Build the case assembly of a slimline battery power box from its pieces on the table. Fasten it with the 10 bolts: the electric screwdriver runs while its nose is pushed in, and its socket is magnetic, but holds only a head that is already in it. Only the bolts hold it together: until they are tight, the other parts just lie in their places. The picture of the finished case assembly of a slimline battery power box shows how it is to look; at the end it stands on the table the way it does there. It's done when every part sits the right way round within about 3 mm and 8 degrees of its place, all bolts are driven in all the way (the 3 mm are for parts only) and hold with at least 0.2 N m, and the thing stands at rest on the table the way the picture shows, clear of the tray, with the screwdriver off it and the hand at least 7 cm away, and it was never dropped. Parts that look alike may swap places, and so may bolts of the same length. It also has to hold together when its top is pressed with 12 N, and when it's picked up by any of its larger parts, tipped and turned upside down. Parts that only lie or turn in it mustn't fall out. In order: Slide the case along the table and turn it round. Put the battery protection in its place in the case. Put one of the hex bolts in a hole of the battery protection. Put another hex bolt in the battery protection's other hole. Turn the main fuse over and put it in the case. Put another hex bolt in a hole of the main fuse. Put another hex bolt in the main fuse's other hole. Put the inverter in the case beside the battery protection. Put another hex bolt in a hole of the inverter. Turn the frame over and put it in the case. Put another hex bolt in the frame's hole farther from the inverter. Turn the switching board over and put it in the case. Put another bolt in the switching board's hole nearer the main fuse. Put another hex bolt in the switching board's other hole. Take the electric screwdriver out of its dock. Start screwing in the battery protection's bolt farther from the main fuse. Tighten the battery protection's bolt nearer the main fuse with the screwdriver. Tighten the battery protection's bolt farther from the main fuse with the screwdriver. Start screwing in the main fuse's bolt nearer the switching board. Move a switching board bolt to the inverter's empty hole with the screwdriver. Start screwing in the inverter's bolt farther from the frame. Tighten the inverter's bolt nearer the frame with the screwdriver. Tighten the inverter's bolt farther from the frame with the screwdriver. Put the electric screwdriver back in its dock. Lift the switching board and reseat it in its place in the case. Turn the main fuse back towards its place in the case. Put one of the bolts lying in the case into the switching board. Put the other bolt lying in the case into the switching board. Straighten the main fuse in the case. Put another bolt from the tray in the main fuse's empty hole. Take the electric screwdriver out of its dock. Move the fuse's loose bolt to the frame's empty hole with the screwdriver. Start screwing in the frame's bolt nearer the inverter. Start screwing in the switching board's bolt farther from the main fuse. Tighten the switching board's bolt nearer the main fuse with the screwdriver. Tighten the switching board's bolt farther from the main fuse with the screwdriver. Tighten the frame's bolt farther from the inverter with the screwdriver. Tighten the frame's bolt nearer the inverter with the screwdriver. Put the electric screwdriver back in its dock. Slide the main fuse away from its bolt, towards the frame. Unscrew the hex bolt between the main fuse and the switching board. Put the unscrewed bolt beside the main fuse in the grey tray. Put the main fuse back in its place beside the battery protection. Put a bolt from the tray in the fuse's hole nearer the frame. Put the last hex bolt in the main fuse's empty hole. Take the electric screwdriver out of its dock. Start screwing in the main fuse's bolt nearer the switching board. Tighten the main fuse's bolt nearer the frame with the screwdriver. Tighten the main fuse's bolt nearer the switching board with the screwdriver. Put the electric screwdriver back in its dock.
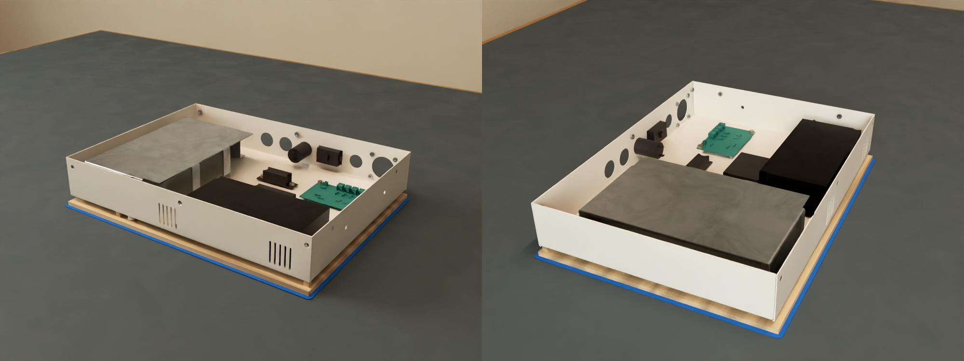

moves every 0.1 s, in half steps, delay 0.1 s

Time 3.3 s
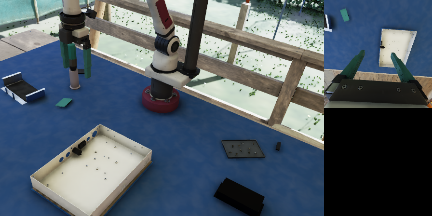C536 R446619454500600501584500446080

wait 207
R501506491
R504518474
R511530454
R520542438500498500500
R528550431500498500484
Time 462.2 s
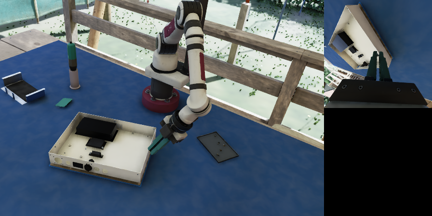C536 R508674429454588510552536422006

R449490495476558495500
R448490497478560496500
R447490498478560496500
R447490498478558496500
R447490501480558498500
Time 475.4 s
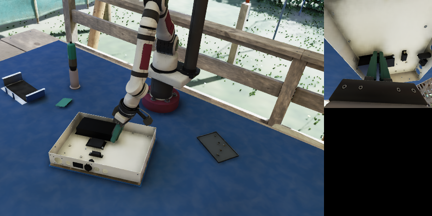C536 R475689455471595504456490411006

R497496500
R496500499
R497504500
R500504500
hold
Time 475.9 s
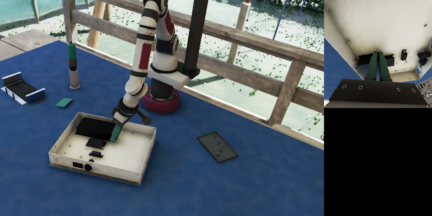C536 R474689455471595504456490411006

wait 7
R500498500
R500496500
hold
R500500503
R500504503
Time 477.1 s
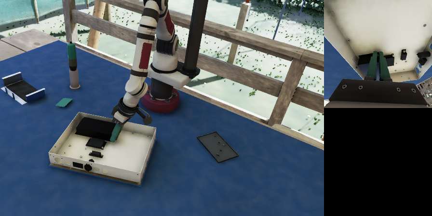C536 R474688455471595504456490411006

R499506502
R500504500
hold
hold
hold
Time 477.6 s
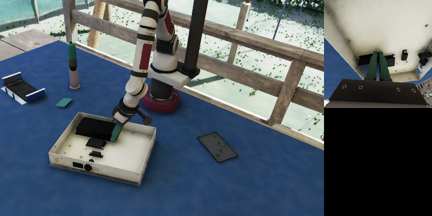C536 R474689455470595504456490411006

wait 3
R500500500
R500498500
R500496500
hold
R498500499
R500502497
R501504498
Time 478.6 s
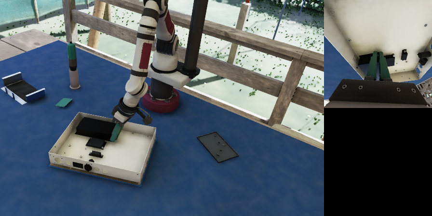C536 R474688455471595504456490411006

hold
hold
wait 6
R500498500
hold
R500498500
